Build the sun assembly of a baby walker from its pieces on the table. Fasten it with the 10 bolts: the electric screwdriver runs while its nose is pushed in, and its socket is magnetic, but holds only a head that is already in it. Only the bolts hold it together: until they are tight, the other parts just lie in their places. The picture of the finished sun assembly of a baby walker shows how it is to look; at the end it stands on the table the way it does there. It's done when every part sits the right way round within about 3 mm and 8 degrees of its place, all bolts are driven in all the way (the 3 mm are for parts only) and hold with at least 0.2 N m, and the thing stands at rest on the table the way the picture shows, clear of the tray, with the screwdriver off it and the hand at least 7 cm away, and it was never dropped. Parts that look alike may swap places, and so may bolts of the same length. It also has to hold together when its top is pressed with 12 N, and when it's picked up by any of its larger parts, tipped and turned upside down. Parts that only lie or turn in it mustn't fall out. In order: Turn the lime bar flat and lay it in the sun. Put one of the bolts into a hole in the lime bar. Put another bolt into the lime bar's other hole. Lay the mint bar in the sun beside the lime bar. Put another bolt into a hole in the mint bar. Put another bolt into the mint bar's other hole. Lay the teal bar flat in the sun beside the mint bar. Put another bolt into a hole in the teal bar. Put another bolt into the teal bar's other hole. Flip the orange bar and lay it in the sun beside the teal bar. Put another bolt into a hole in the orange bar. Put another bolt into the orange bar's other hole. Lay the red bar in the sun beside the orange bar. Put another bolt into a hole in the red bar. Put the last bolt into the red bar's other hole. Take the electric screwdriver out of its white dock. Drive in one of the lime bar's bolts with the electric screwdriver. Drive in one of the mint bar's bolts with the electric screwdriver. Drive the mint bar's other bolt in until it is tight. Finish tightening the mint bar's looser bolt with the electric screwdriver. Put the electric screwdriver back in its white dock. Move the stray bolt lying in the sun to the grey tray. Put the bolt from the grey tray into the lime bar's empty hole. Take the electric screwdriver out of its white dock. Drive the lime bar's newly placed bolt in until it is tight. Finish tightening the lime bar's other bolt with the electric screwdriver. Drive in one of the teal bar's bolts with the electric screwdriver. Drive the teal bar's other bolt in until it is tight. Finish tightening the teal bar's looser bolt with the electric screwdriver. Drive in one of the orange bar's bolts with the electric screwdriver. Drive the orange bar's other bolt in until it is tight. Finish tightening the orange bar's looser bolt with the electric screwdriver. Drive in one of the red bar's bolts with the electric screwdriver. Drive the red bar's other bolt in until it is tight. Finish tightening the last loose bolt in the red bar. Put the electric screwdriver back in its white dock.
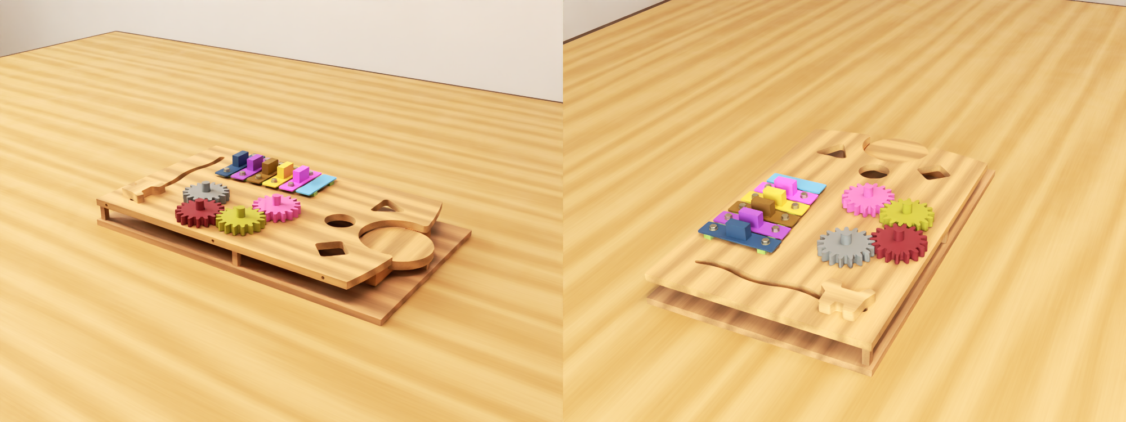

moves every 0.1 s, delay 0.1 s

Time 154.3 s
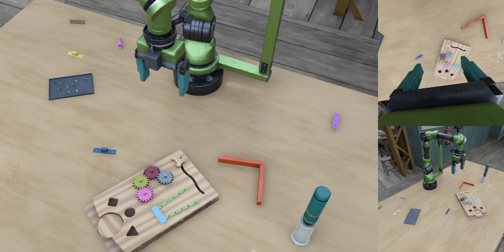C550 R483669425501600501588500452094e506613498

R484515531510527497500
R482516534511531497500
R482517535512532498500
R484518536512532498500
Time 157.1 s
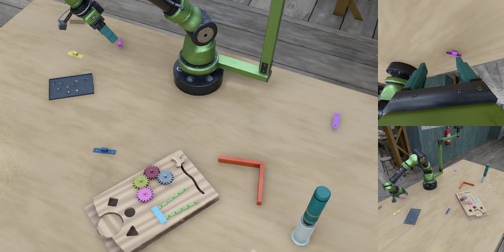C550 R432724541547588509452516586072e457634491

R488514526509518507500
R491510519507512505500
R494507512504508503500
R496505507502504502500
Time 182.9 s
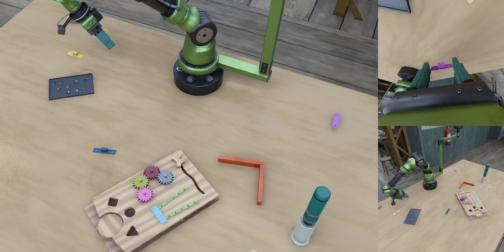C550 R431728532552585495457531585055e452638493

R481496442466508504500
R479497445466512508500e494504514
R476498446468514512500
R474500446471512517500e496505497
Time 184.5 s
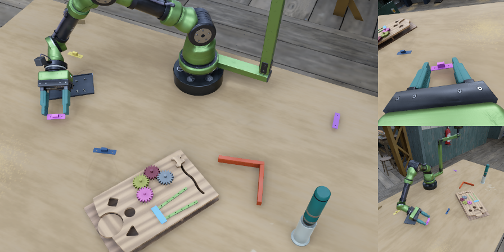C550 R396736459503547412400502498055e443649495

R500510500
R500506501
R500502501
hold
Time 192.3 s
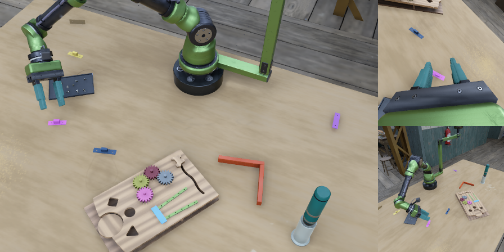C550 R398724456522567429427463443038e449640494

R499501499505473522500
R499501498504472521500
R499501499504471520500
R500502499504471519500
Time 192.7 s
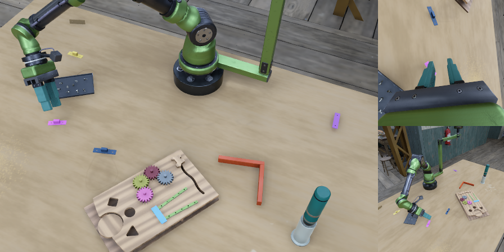C550 R398724456524580445473451417032e451639492

R500501499505471518500
R500501500506471518500
R500501501506470518500
R499501501506470517500
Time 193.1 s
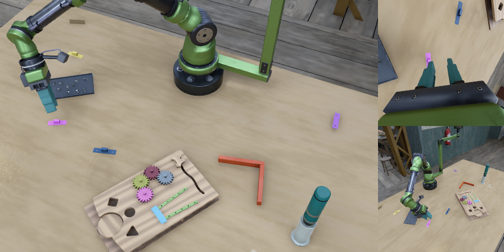C550 R398725456521590463526458413032e454637489

R498501501507470516500
R498502500507469515500
R497504500507469514500
R497506499507468513500
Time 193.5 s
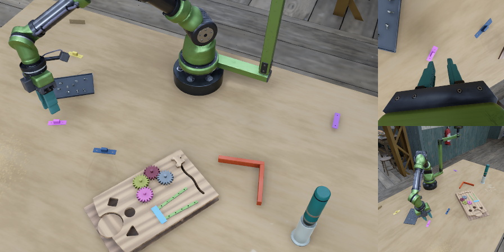C550 R397725456511598481572479434032e457635486

R498509499507467510500
R499512499506468508500
R499514499505471506500
R499513499505476504500
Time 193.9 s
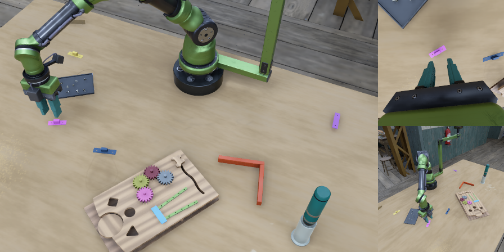C550 R396730455502600494597496476032e459634484

R500511499503482502500
R501508499502487501500
R500505500501493501500
R500503499501496501500
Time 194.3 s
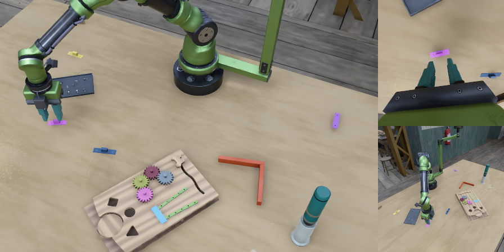C550 R396734455500600499600500501032e457636482

hold
hold
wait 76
R500502501
R499508503
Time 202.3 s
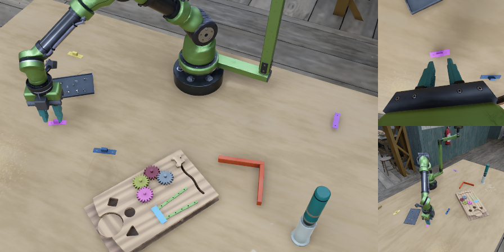C550 R396735455499600500600501503032e457636482

R499514504500501499500
R500517504
R500516503
R500511502
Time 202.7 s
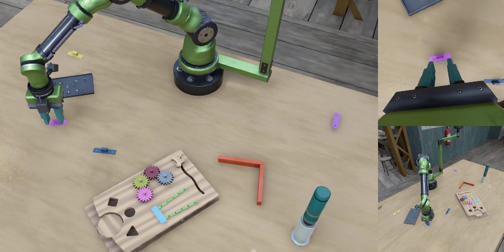C550 R396740456500600500600500502032e455639482

R500506501
R500503500
hold
hold
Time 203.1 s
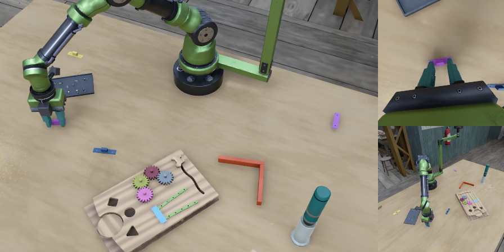C550 R396743457500600500600500502032e454640482

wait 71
R500500500500500500468
hold
hold
hold
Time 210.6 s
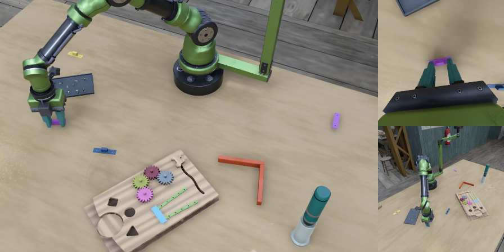C550 R396743457500600500600500502032e454640482

R500500500
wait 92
R500499500
R500493500
R501485499500499500500
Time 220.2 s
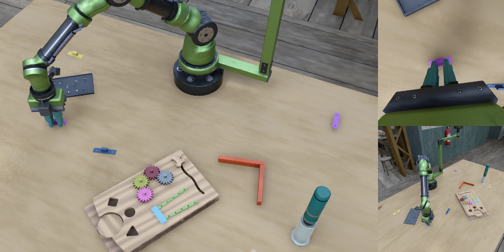C550 R396743457500600500600500502017e454640482

R507478492501494500500
R516474484502488500500
R526474476503481499500
R534477469504475499500
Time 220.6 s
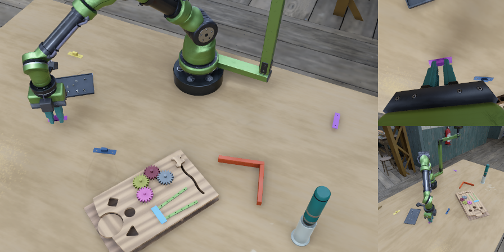C550 R401733452500600502599500516017e459635482

R538483466504473498500
R540489466503472497500
R541495465502472496500
R542499465502472496500
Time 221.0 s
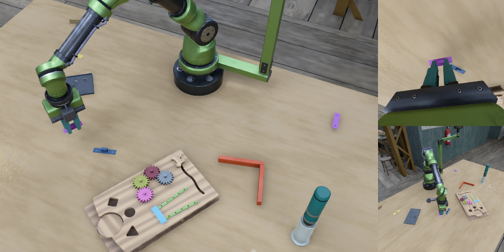C550 R415726438501600507586496550017e467630478

R542500467502471496500
R541501468501471496500
R541500467501471496500
R542499465500470497500
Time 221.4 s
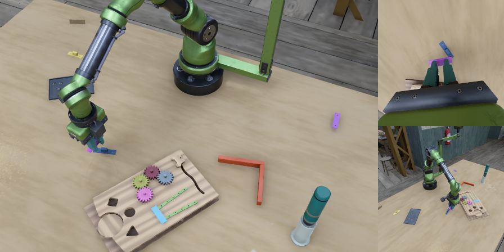C550 R436726421503599511551489585017e472630472

R542500465498470498500
R542501465498471498500
R542502466497471498500
R543502466496470498500
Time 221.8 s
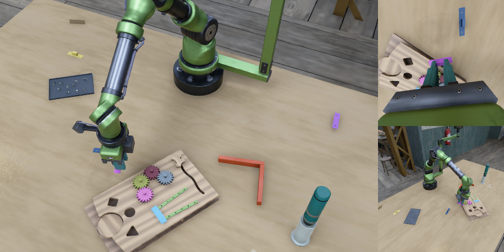C550 R455726405501599510507490599017e476632466

R542501466496470499500
R541500466495470499500
R537500469495473499500
R532500475496478499500
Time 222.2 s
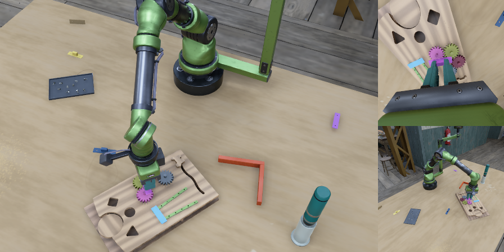C550 R472727392500600505466495594017e480635459

R523503483497485499500
R513507491498491499500
R506508495
R503506498499499500500
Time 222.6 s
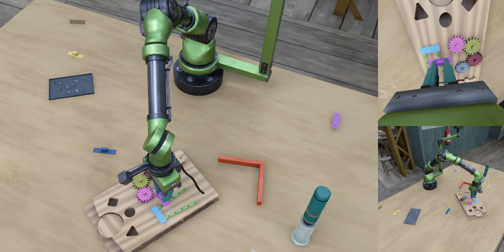C550 R482729383500600500443500582017e482639454

R501503500
hold
hold
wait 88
R500496499
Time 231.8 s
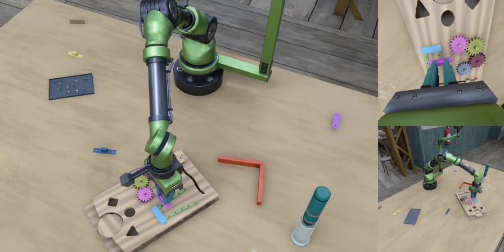C550 R483730383500600499443500582017e482639454

R501489499499500501500
R505487498
R511493497500501500500
R513500496
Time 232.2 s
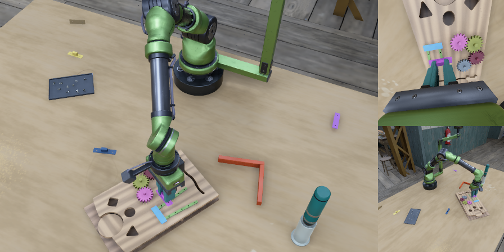C550 R484726382499600499443501582017e483638455

R510508497501501500500
R506511498
R503509499
R501505499500500499500
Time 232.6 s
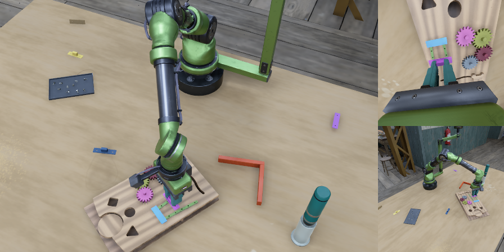C550 R488729381499600500444500583017e485639452

hold
R500500500
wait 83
R499501499
R496503497
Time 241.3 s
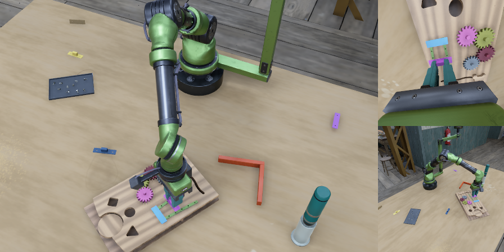C550 R488730381500600500444500583017e484640452

R492506494
R490508493
R491509493
R494508495
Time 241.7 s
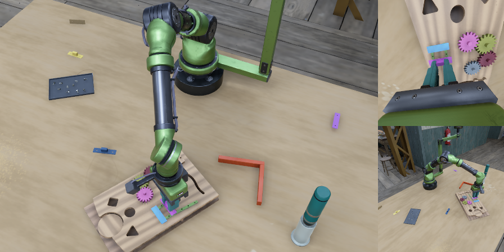C550 R485732379500600500444500583017e483643450

R498506498
R500504500
R500503500
R500502500
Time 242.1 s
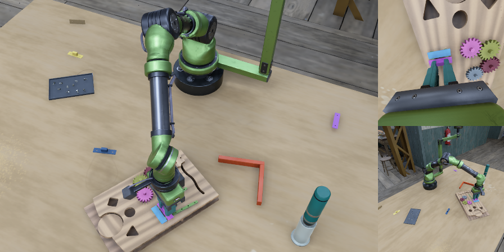C550 R484735378500600500444500583017e482645449

hold
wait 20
R500500500500500500514
R500500500500500500508
hold
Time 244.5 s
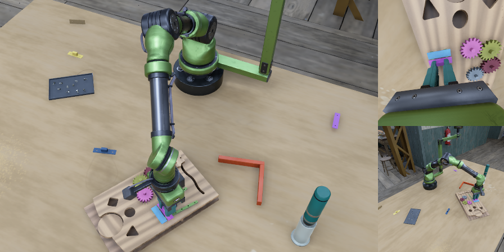C550 R484735378500600500444500583017e482645448

hold
hold
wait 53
R500496500
R499489501500500500487
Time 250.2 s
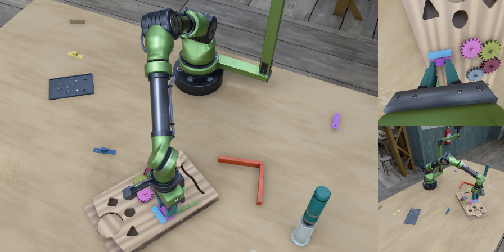C550 R484735378500600500444500583025e482645448

R493485507501504501500
R484487517504509501500
R475491528507515501500
R469496538508520502500
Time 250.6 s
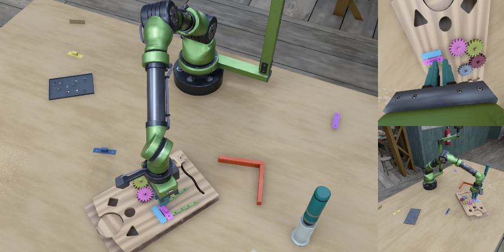C550 R480730381499600502450498587013e482642451

R465499543508522503500
R465500543508522503500
R465499542508523504500
R465498541507523504500
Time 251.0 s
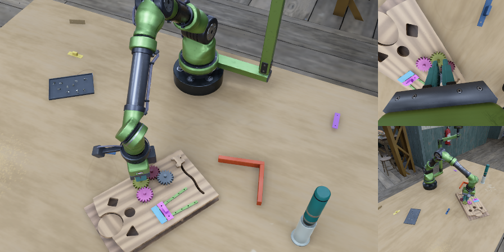C550 R464729402498599516485484598012e479636459

R465498541506522504500
R466498541506522505500
R467498541505522505500
R466499541504522505500
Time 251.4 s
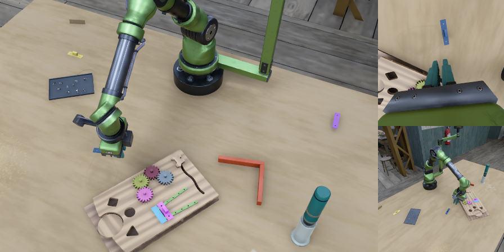C550 R451728418499597524516476596012e477632466

R464500541504522505500
R464501542503522505500
R465500542502521506500
R466498540502521508500
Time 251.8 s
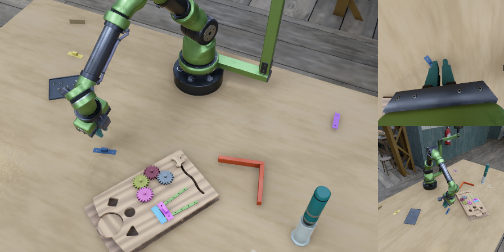C550 R433728439501596529553474581012e473630472

R466496540502521509500
R465494540501520510500
R465496541501519510500
R465500542500519510500
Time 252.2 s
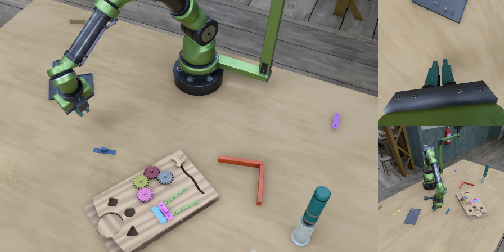C550 R420727455499595531576481562012e471628477

R465505541500519509500
R467509540500518508500
R471511536500515507500
R476511532500513506500
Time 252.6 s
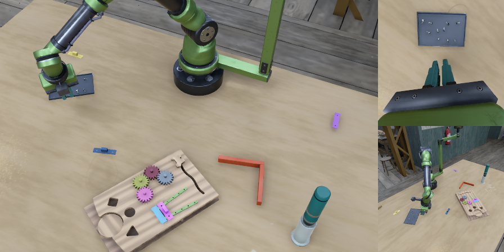C550 R403729476495594532594493534012e466630481

R481510526500510505500
R486507519500507504500
R491504513500504502500
R495503507500502501500
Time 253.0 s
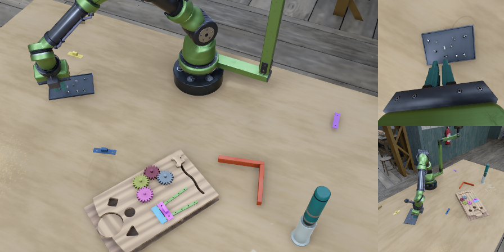C550 R395733487494594533598499521012e461633483

R498502503
hold
R500500500500501500500
hold
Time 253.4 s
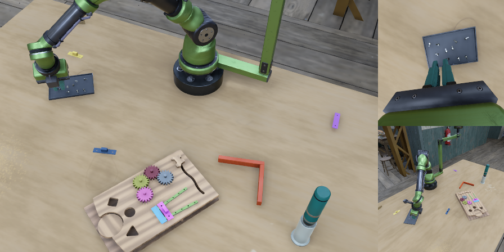C550 R394734488493594533598500520012e460633484

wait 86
R500499501
R500494501
R500488501
R501485502501506502500
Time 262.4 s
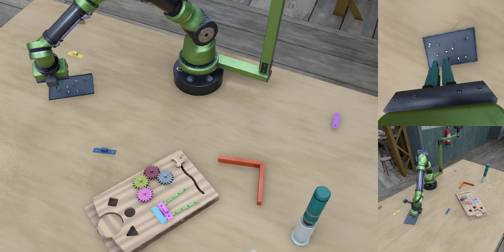C550 R395733488494594533598500519012e460633484

R503485504503515504500
R505488506505523507500
R508493507506529510500
R509496509507532511500
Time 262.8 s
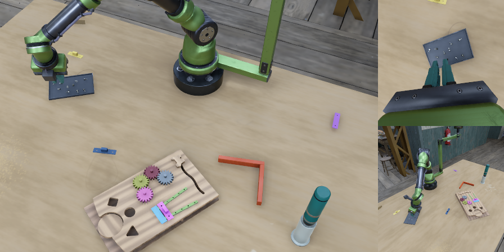C550 R396726490495592538600506498012e463631482

R508497509507532512500
R507497508507531513500
R507498508507531513500
R507498508507530514500
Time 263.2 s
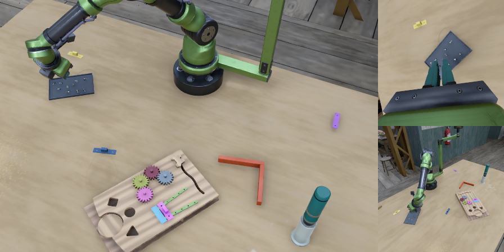C550 R399725494500587549585526453012e465633477

R507499508507530514500
R507499508507530515500
R506500507508530516500
R507500507508530516500
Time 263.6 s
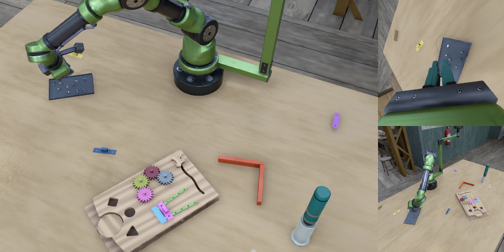C550 R402724497506583556553545428012e465636471

R507500507508529516500
R507500507508529516500
R507501507508529516500
R507501507508529516500
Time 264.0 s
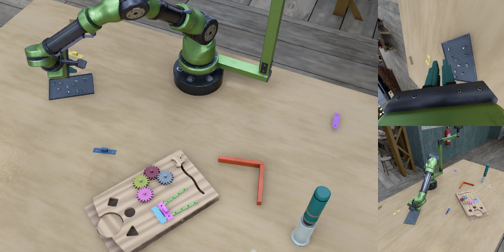C550 R406724501515577562498563422012e465640466

R507501507509529516500
R507501507509529516500
R507502506509529516500
R507502506510529516500
